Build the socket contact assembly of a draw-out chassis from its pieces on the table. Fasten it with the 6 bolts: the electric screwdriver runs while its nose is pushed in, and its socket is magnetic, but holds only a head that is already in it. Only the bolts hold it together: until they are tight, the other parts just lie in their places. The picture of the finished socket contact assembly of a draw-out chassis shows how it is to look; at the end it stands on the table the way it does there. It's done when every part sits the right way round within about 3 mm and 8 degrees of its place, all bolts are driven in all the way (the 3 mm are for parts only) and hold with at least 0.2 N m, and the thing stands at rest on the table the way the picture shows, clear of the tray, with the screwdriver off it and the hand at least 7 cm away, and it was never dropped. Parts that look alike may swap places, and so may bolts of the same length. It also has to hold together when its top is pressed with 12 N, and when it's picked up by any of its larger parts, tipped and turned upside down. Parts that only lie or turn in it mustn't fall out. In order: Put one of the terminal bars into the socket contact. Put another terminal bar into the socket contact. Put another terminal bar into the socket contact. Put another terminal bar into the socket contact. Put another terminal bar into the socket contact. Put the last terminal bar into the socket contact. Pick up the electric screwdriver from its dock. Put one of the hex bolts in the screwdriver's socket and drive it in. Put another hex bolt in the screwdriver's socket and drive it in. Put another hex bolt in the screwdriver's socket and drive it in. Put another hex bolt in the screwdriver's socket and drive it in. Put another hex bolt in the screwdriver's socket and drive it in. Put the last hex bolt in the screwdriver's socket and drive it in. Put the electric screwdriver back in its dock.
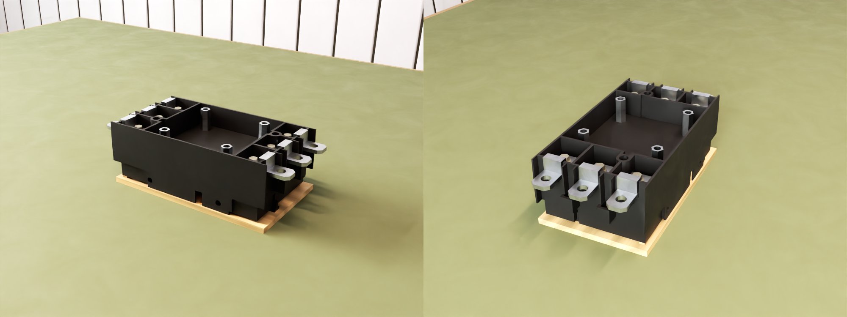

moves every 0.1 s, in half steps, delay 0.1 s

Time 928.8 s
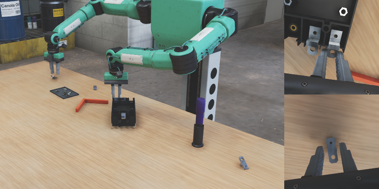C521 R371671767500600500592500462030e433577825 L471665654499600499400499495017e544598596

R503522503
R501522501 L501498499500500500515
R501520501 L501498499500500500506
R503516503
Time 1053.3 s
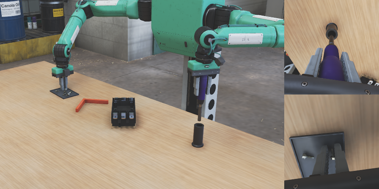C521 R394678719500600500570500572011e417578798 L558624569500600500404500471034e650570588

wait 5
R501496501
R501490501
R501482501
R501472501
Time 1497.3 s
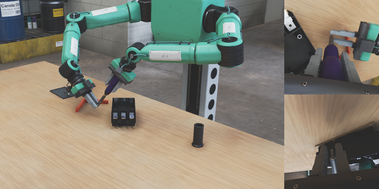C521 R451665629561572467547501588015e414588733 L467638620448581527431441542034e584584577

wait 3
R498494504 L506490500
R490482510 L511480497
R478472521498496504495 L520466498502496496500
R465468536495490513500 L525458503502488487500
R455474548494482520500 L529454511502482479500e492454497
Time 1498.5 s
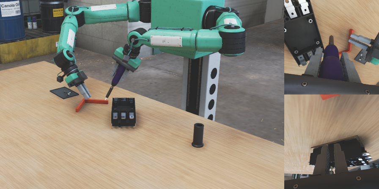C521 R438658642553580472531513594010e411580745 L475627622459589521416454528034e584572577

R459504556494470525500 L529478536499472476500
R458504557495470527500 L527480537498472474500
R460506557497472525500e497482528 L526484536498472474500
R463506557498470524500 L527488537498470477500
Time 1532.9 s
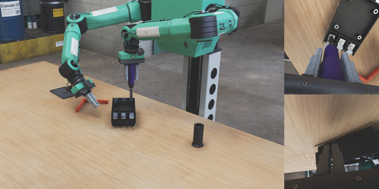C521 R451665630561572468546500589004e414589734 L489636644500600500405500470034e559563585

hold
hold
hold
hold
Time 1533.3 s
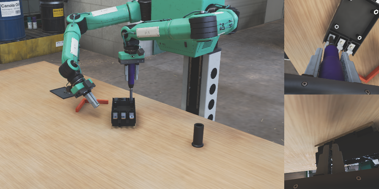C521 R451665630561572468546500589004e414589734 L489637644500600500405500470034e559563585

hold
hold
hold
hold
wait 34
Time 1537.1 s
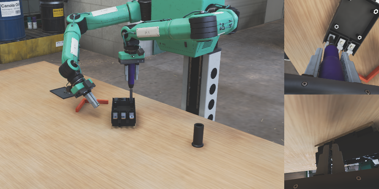C521 R451665630561572468546500589004e414589734 L489637644500600500405500470034e559563585

hold
hold
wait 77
L503502500
L503496500
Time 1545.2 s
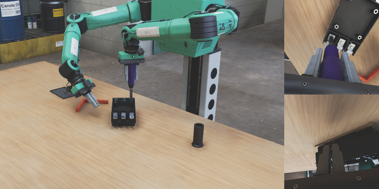C521 R451665630561572468546500589004e414589734 L489637644500600500405500470034e559563585

L503486500
L503476500
L503462497500500503500
L499452490501498507500
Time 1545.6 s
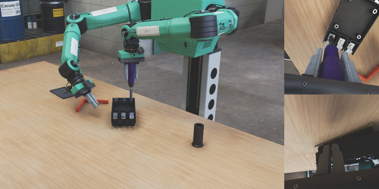C521 R451665630561572468546500589004e414589734 L489634644500600500405500470034e559562585

L491450473508494517500
L477458456516492526500
L469476441519492532500e573522472
L465494440519492532500
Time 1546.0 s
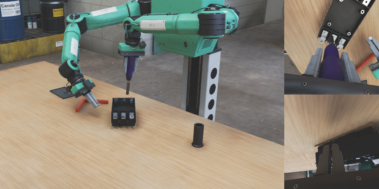C521 R451665630561572468546500589004e414589734 L487625639489599505406491467034e568560581

L462504443519490532500
L460512447518490530500
L457520450518492530500
L460526458518492530500
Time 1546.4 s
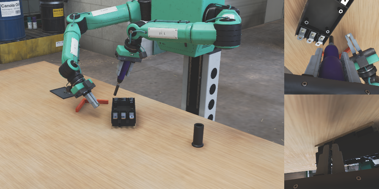C521 R451665630561572468546500589004e414589734 L478626626467593517412476458034e581568577

L465536469516494526500e524552496
L475536485512496519500
L480528497507498510500
L487516504
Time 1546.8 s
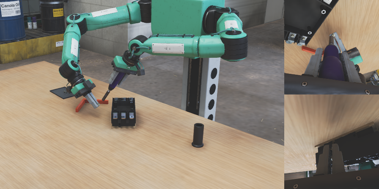C521 R451665630561572468546500589004e414590734 L471633619450583526419467452034e586579576

hold
hold
hold
hold
hold
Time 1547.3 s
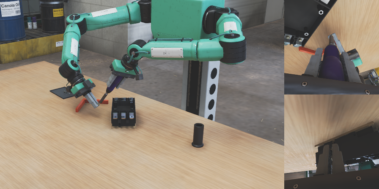C521 R451665629561572468546500589004e414590734 L469636619449582526420466451034e585581576

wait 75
L497500503
L496502504
L494504506
L496504504
L497502503
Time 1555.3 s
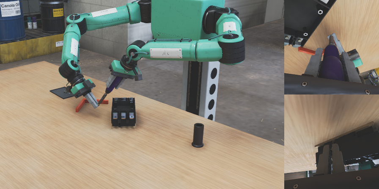C521 R451665629561572468546500589004e414590734 L468637620449582526420466451034e584581577

L499500501
L500500500
L499500499
R501496501 L503500500
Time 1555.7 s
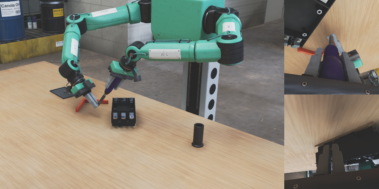C521 R451665630561572468546500589004e414590734 L467638620449582526420466451034e583582577

L506500503
L506498506
L501496507
L497496506
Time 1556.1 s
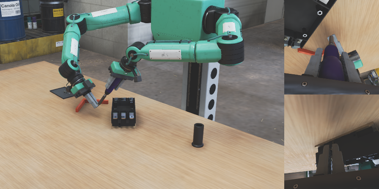C521 R451665630561572468546500589004e414590734 L468638620449582526420466451034e584582577

L496496504
L497498500
L501498499
L504498499
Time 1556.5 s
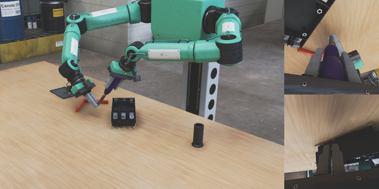C521 R451664629561572468546500589004e414590734 L467638621449582526420466451034e583582577

L504498499500498503500
L503498500
L501496501497502500500
L501494501484522507500
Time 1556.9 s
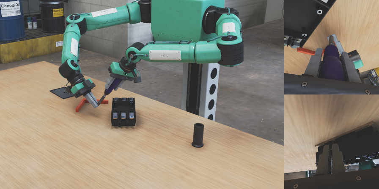C521 R451665629561572468546500589004e414590734 L467639620448581527420466451034e584583577

L501494501470546515500
L503494500463560522500e497496500
L503494500460564522500
L500494500460564522500
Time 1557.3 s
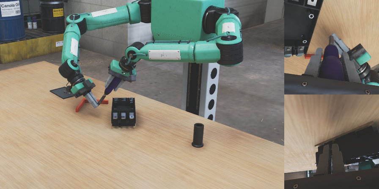C521 R451665629561572468546500589003e414590734 L467638620449582526414452481034e583582577

L500492500461562520500
L501492501461562520500e494496503
L501492501463558519500
L501494501481530509500
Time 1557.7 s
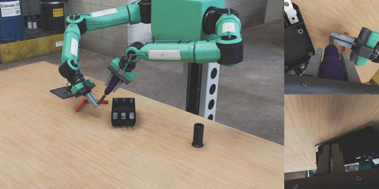C521 R451664629562572468546500589004e414590734 L467638620449582527426442534034e583582577

L503500503503498500500
L501496501509486497500
L503496503
hold
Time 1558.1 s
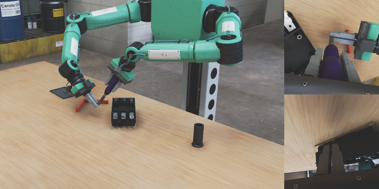C521 R451665629562572468546500589003e414589734 L466638620449582527431442543034e583582577

L503496503500500500500
hold
hold
hold
hold
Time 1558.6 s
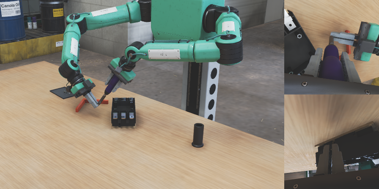C521 R451665630561572468546500589003e414589734 L466638621449582526430442543034e583582577

hold
hold
hold
hold
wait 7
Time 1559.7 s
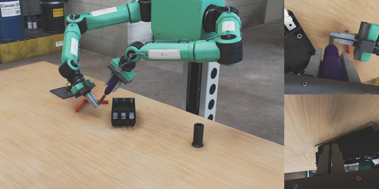C521 R451665630561572468546500589003e414589734 L466638621449582526430442543034e583582577

hold
hold
hold
hold
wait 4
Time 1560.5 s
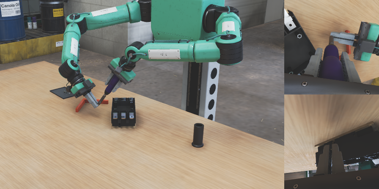C521 R451665630561572468546500589003e414589734 L466638621449582526430442543034e583582577

hold
hold
hold
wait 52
R501498501500500500514
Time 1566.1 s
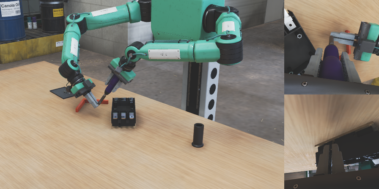C521 R451665630561572468546500589003e414589734 L466638621449582526430442543034e583582577

R501500501500500500512
hold
hold
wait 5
R496490504 L506490497
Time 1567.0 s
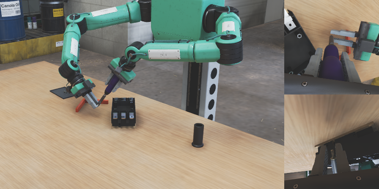C521 R451665630562572468546500589015e414590734 L467638621449582527430442543034e583582577

R487480510499500501495 L513480493
R475470523497496506500 L516468490500494494500
R464470540494488514500 L513460493503486486500
R458474549491480520500 L509460495503480477500
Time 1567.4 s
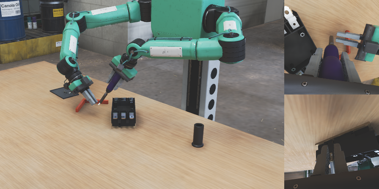C521 R447661633560573468544503590010e413587737 L469634619450583525427444540034e585580577

R459484553488476522500 L507466490503476475500
R465490553490472524500 L509472486501474475500
R469496552491472525500e494478531 L510476485501472475500
R471498550491470525500 L510478485501472475500
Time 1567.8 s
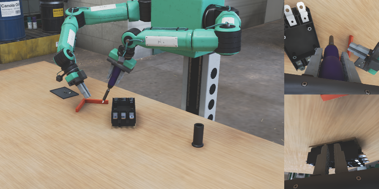C521 R438658643553580472526516595010e411583746 L470628616462591519413458525034e580573577

R472502552490470524500 L512482483499472476500
R472504555492470524500 L510484485498472477500
R469502557492470524500 L509482483498470477500e470468512
R469502557494468522500e498486532 L509486483496470479500
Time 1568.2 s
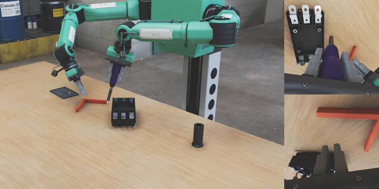C521 R432659654543587477502525597010e410579754 L472624613476596512403475506034e575566579

R470504559495468521500 L509486480495470477500
R470502553495468521500 L509490480493470479500
R472510557497468523500 L510502485493470479500
R469506557497466523500 L506506489493474481500
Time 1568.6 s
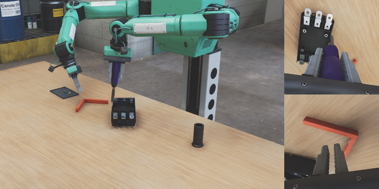C521 R425660666534592482475527593010e409576762 L473623609490599505402491485034e569559581

R470504556498466521500 L503512492493478484500
R470506556500466520500 L502516496493484490500
R470506556501468518500e502490528 L503520497496492496500
R469508557501466518500 L504516499
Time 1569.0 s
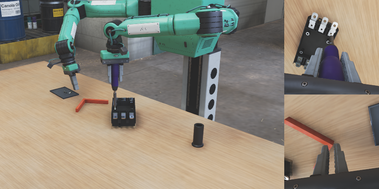C521 R418662678524596487449523583010e410575771 L473626607500600499404499471034e563558583

R470508556501466518500
R472508555502466520500
R473510556504466518500 L503496503
R473512556505464517500
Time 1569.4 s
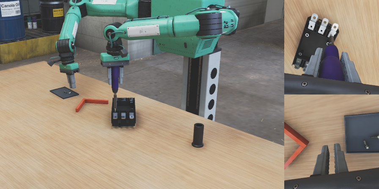C521 R412664689513599493428514568010e411574779 L473628607500600499404500471034e563560583

R473516553505464517500e504496521
R476520548505468514500
R481526541505474511500
R488528531505484509500
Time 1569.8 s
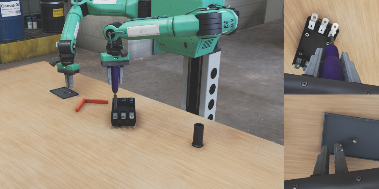C521 R406668700503600498413504548010e412573785 L473628607500600499404500471034e563560583

R495526515503492506500
R501518504
hold
hold
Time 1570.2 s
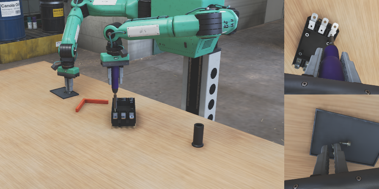C521 R405674703500600500410500543010e412575785 L473628607500600499404500471034e563560583

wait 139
R501500499 L503498500
R501506499 L504504502
R501510499 L503508503
R500512500 L503510503
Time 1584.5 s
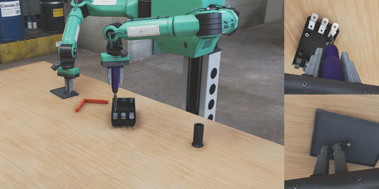C521 R404674703500600500410500544010e412575785 L473629607500600499404499471034e563560583

R501510499 L503508500
R501508499 L503508500
R501506499 L503506497
R500504500 L504502496
